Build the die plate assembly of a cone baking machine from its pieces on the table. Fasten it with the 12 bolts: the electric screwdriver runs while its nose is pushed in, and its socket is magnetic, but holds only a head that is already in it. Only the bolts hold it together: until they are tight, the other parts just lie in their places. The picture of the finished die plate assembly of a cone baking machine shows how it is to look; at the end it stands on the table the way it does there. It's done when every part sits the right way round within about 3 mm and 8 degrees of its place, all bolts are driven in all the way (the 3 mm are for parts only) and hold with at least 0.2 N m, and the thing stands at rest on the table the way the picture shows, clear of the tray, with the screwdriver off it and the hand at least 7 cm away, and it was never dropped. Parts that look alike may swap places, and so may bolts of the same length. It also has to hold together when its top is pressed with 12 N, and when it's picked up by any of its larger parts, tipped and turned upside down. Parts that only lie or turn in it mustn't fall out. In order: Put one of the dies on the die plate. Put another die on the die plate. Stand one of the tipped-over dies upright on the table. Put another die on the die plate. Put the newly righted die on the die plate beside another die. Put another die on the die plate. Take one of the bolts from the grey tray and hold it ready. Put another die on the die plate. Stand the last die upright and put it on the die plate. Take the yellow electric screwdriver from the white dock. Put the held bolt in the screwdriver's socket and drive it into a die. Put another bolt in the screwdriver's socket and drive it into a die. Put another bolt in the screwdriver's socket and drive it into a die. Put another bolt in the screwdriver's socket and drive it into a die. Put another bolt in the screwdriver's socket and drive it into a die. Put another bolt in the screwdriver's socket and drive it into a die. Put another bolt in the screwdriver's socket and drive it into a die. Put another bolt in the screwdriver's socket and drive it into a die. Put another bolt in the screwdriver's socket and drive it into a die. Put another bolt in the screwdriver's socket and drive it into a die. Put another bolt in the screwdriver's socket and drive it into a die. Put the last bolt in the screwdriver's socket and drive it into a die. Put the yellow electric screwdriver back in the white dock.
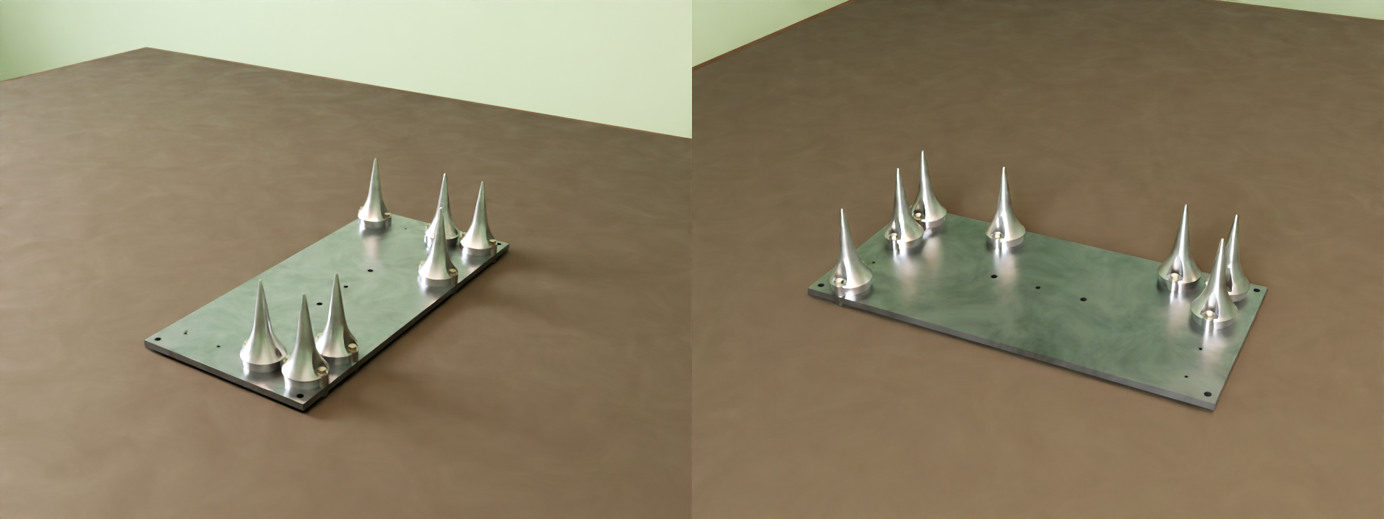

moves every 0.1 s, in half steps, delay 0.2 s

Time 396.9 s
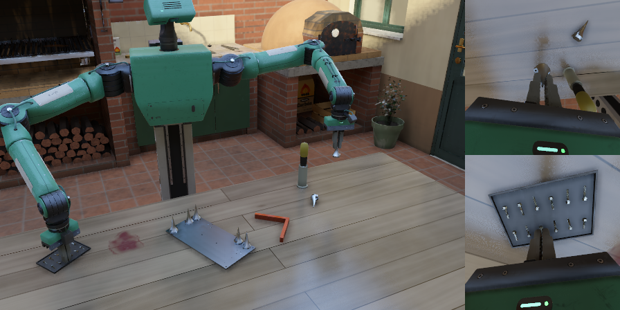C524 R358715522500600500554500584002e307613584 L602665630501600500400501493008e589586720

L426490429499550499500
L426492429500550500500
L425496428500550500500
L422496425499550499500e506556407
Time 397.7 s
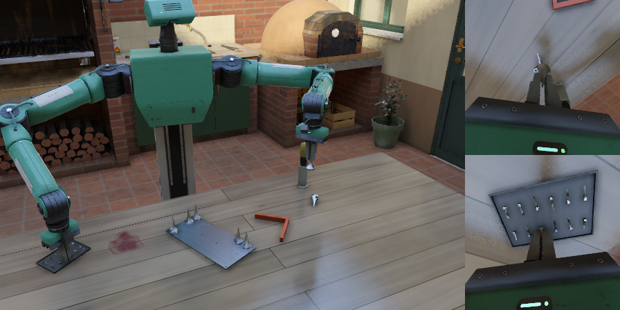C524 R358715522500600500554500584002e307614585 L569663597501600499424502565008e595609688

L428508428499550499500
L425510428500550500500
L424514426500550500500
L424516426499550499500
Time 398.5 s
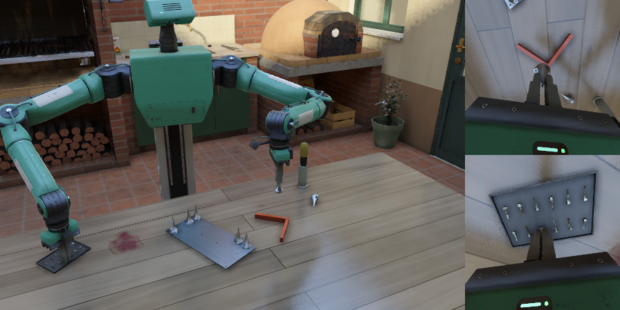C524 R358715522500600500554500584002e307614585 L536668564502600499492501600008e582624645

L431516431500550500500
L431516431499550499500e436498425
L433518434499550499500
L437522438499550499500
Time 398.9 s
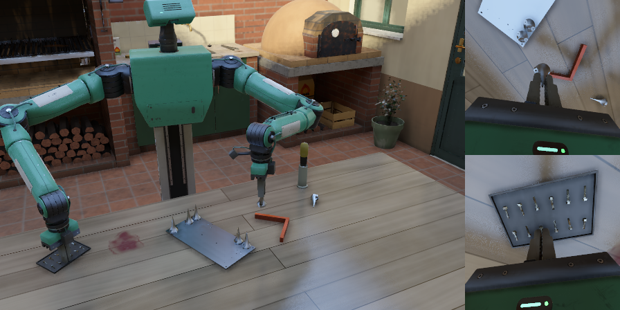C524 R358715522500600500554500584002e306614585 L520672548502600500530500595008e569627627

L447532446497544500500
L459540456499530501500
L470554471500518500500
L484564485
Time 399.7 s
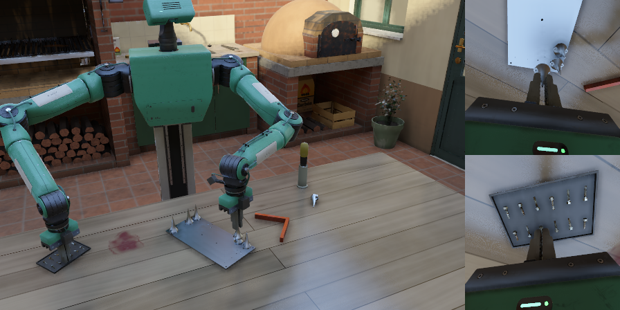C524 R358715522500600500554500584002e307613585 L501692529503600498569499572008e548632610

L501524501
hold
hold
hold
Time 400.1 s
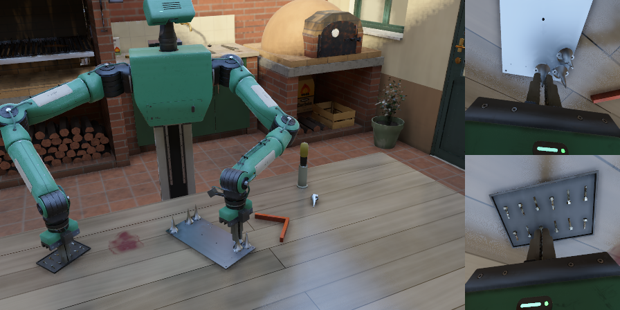C524 R358715522500600500554500584002e307613585 L501702529503600498569499573008e546636611

hold
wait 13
L503498503500500503500
L506500503504500507500
L508502503507500507500
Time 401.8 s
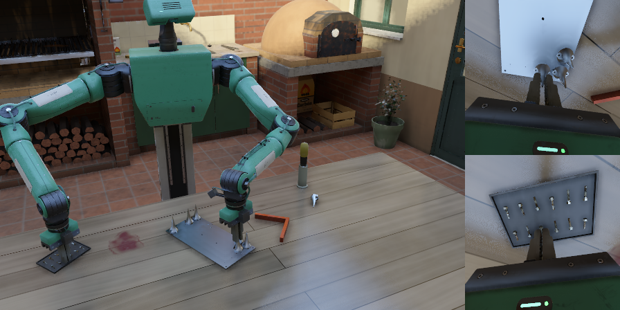C524 R358715522500600500554500584002e307613585 L501702529503600498569499573008e546637611

L506502503
L503502503
L501502501
hold
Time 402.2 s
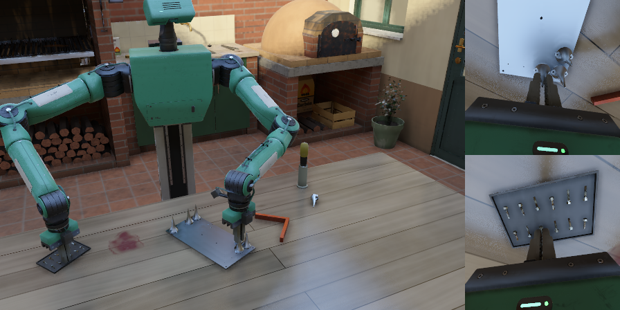C524 R358715522500600500554500584002e307613585 L502703529499600501569500573008e546637611

L501500501
L500502503
L500502503
L500502503
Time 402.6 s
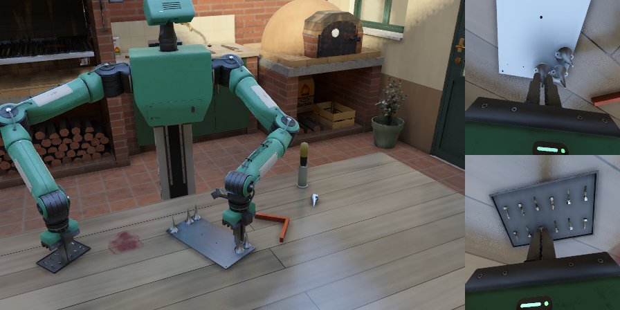C524 R358715522500600500554500584002e307613585 L502703529499600501569500573008e546637611

L500502503
Le496496496
L500500503
hold
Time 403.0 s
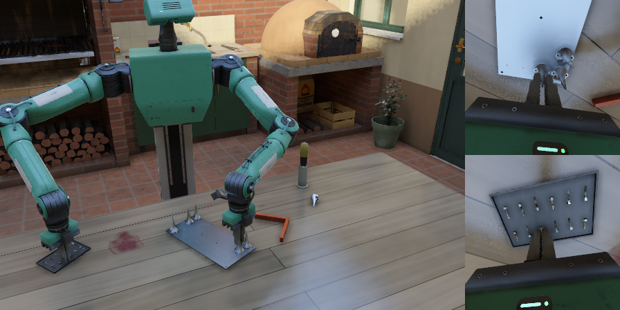C524 R358715522500600500554500584002e307613585 L502704529499600501569500573008e545638611

hold
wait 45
L501500501500500500516
hold
hold
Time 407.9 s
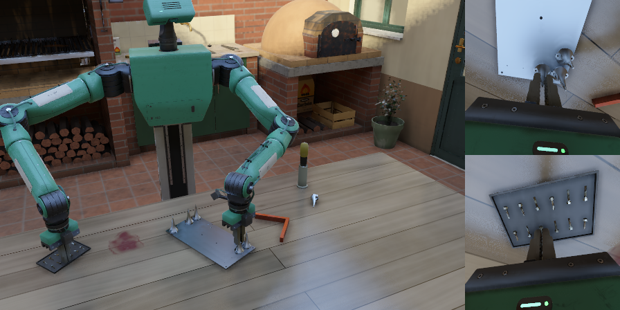C524 R358715522500600500554500584002e307613585 L502704529499600501569500573008e546637611

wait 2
L503496503
L503494503
L501494501
L500486503
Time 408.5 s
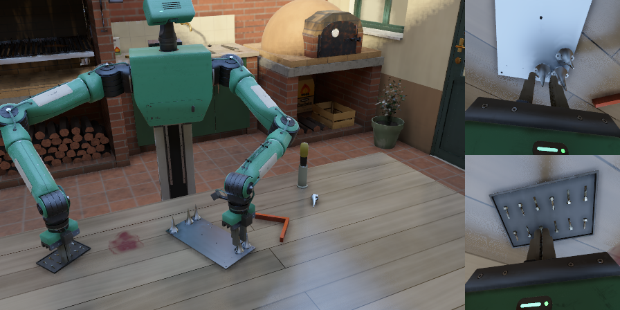C524 R358715522500600500554500584002e307613585 L502704529499600501569500573024e546637611

L500466503
L505450506500498500500
L519454521501494499500
L533466535504486496500
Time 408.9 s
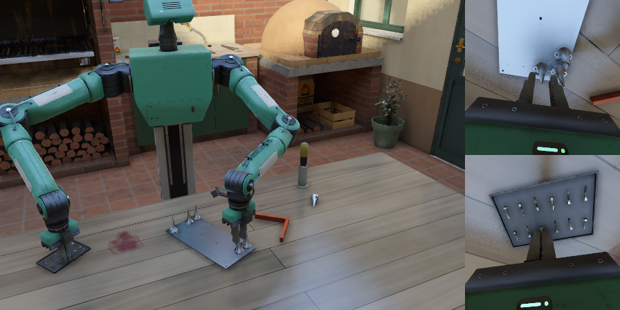C524 R358715522500600500554500584002e307613585 L502701529499600501569500573024e547636611

L542480546510470490500
L548492551515458486524
L554502559516454485500
L560506565519452485500e527498524
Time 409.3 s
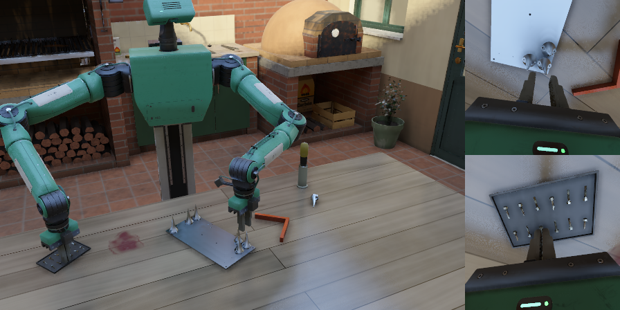C524 R358715522500600500554500584002e307613585 L509693536503600505559494581024e553633614

L561508569519452485500
L564508572518452484500
L565510573518452484500
L567508572518452484500
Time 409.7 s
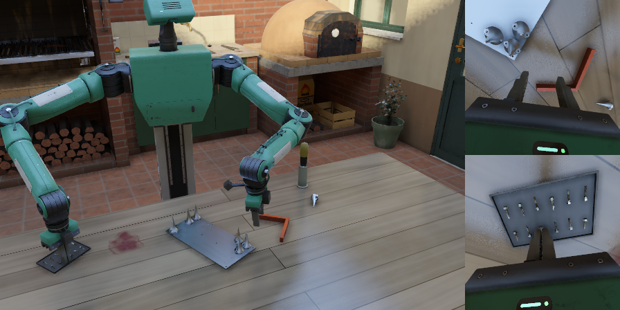C524 R358715522500600500554500584002e307613585 L521694549510598520525478594048e560633620

L564508572518452484500e536486533
L562506570516454482500e537470528
L564504569515454478500e534466525
L561504569514458474500e530462521
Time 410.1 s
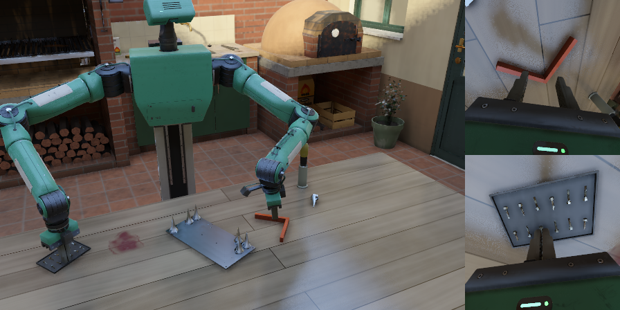C524 R358715522500600500554500584002e307613585 L536697565511593536486465593048e568633629

L562506570513460469500e526470522
L565506570513462467500e523472522
L567506572513462464500e520476522
L564506569513462464500e519474518
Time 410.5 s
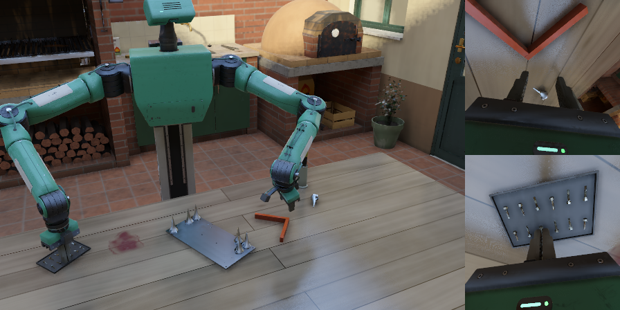C524 R358715522500600500554500584002e307613585 L550698579515586549450464579048e576625636

L562506570513462467500e516478518
L561506569513462467500e513480518
L557506564511462465500e510482510
L553508560511462465500e506484503
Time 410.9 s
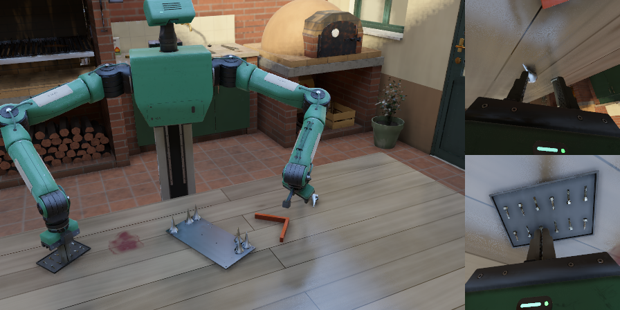C524 R358715522500600500554500584002e307613585 L564700595521575562421475556048e581619641

L545508551511466468500
L537516542509472475500e499504499
L527536535506484486500
L519548523
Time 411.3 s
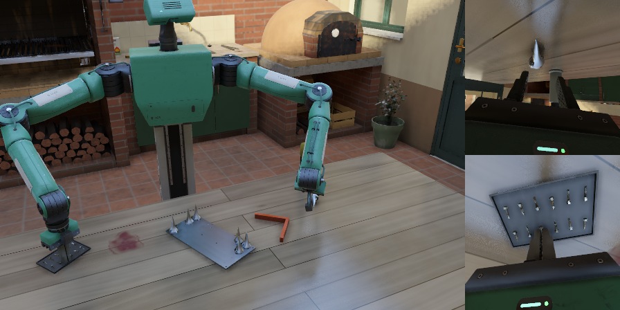C524 R358715522500600500554500584002e307613585 L576702607520564574405495530048e583616644

L508546512
L501532504
L499516501
hold
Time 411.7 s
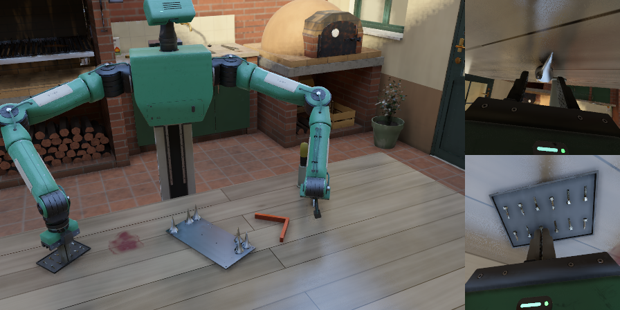C524 R358715522500600500554500584002e307613585 L581711613518561577403500523048e582620644

hold
hold
hold
hold
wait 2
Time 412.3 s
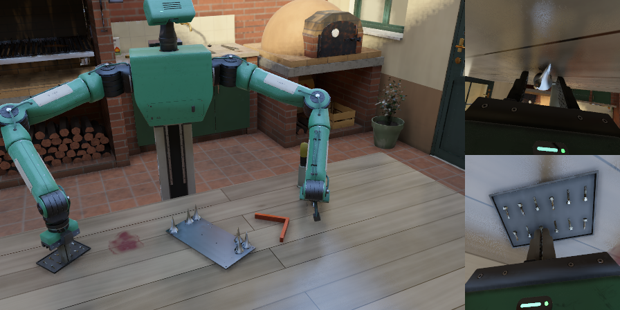C524 R358715522500600500554500584002e307613585 L581713613518561577403500523048e581621643

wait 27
L499498501500500500460
L499498501500500500460
L499498501500500500466
hold
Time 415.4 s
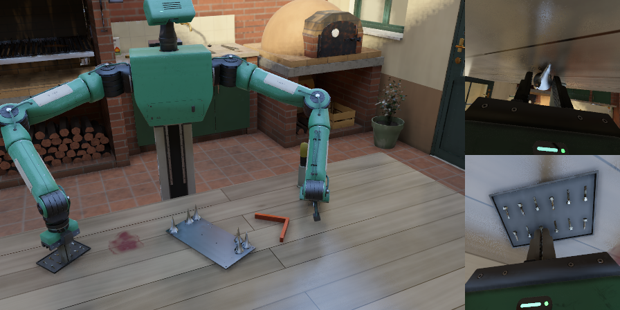C524 R358715522500600500554500584002e307613585 L581713613518561577403500523032e581621643

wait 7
L501488501
L500464500
L493446498494500500500
L485442495490500501500
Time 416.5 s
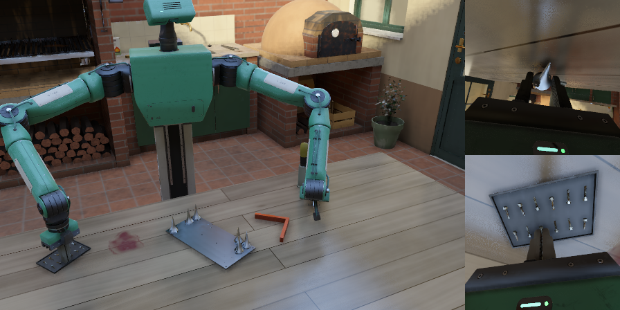C524 R358715522500600500554500584002e307613585 L581711613518561577403500523032e582621643

L475452491480500505500
L464474482464500509500e520470536
L456494476456500511500
L452502471451500512500
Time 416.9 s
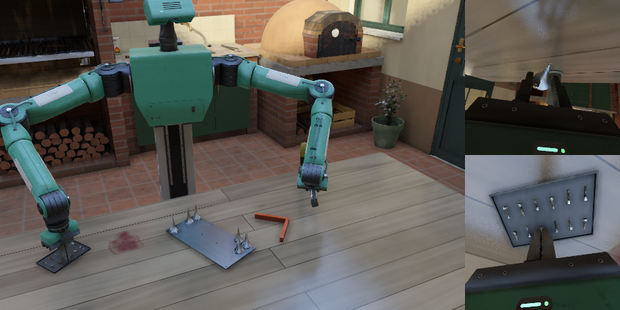C524 R358715522500600500554500584002e307613585 L576701611517571568403500524032e586614650

L449504471449500512500
L446502468447500514500
L448500467449500512500
L452502468449498512500
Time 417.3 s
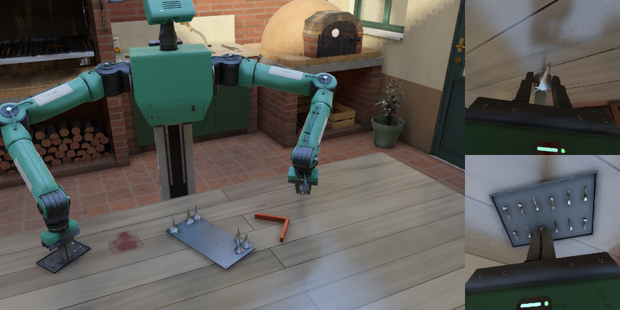C524 R358715522500600500554500584002e307613584 L566701604510592538403500524032e591610661

L456506470451500512500
L459512473459500511500
L467522479470500509500
L482534489484500504500e499510496
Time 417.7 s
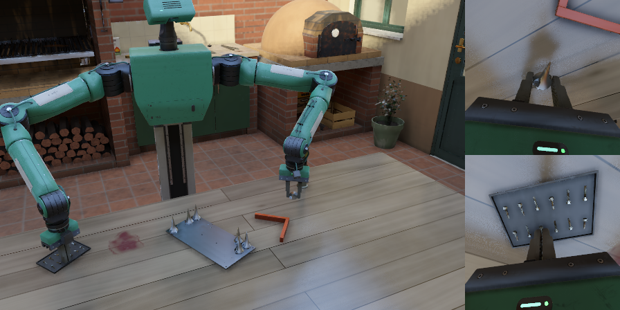C524 R358715522500600500554500584002e307613584 L555702597501600502403500523032e593610672

L496538498
L500530500
L499522501
L500514503
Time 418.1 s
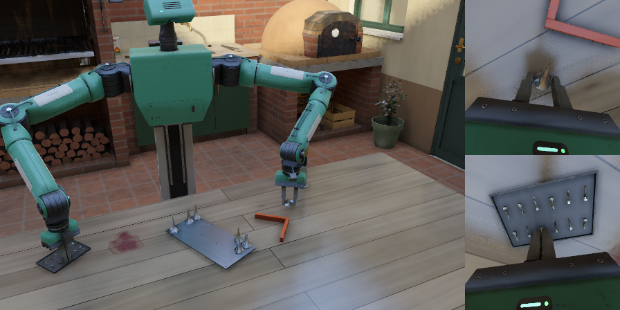C524 R358715522500600500554500584002e307613585 L552710595498600492403500523032e593612673

L501510504
L503504506
L501502507
L500502508
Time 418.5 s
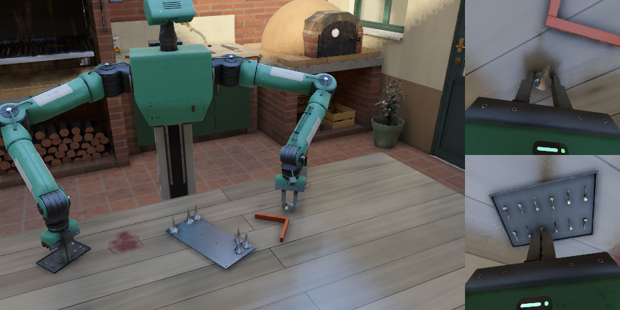C524 R358715522500600500554500584002e307613585 L552713595498600492403500523032e593613672

L501502510
L500502511
L500502511
L501504510
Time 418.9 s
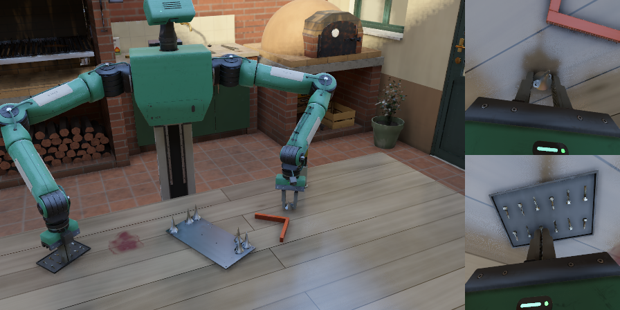C524 R358715522500600500554500584002e307613585 L553714597498600492403500523032e593613673

L501504510
L502506509
L501504507
hold
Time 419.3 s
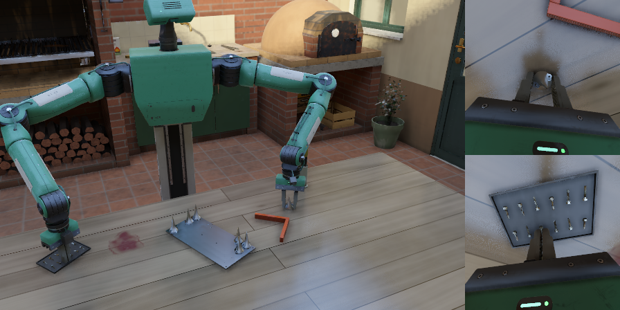C524 R358715522500600500554500584002e307613584 L553715599498600492403500523032e593613674

hold
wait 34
L500500503500500500514
L500498503500500500504
L500498500500500500510
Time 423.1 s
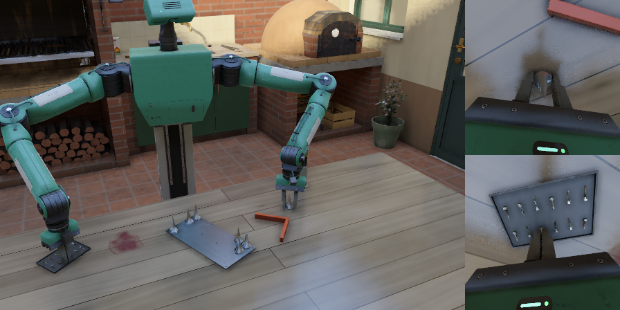C524 R358715522500600500554500584002e307613584 L553715599498600492403500523032e593613674

L500496500
L499496501
L499496501
hold
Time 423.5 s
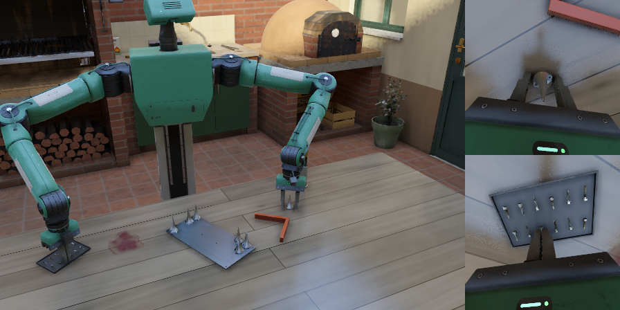C524 R358715522500600500554500584002e307613584 L553715599498600492403500523042e593613674

L500488503501486501500
L500478503504466502494
L500472503506454500500
L499470501506450500500
